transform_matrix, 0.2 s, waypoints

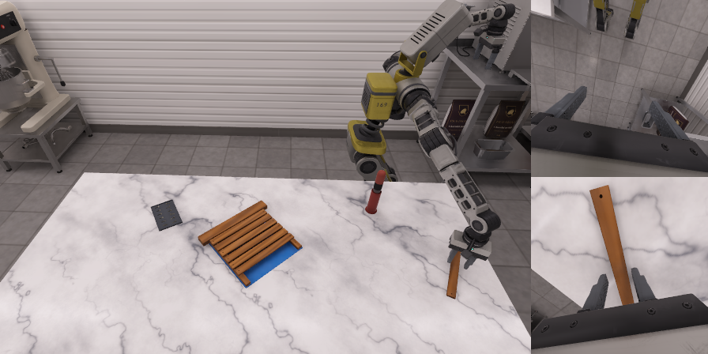R 98 -753 35, 0 0 -100, -90 44 0, 41. L 394 83 418, 0 0 -100, 0 100 0, 110. Base. Camera -526 -1428 987, -5 76 -65, 100 5 -1
right matrix: -0.439 -0.898 -0.002 0.098 -0.898 0.439 0.004 -0.753 -0.002 0.004 -1.000 0.035; gripper: 0.041
left matrix: -1.000 0.004 -0.003 0.394 0.004 1.000 0.001 0.083 0.003 0.001 -1.000 0.418; gripper: 0.110
base: 0.000 0.000 0.000

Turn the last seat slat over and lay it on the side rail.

right matrix: -0.440 -0.898 -0.003 0.097 -0.898 0.440 0.003 -0.752 -0.001 0.004 -1.000 0.022; gripper: 0.039
